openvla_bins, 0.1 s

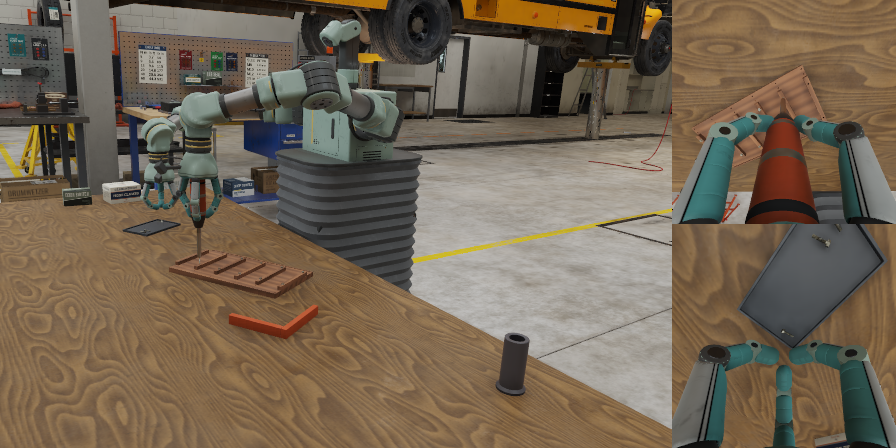R -556 -49 1815, -4 96 27, -96 -11 25, 14, tips 0 -15 133, 13 8 133, -13 8 132. L -329 -25 1367, -6 96 26, -90 -17 41, 25, tips 0 21 145, 17 -10 145, -18 -10 145. Base. Camera 502, 4 -96 -27

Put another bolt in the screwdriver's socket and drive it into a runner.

128 128 128 128 128 128 25 128 128 128 128 128 128 128 128 128 129 130 128 128 128 128 18 128 128 128 128 128 128 128 128 128 128 128 128
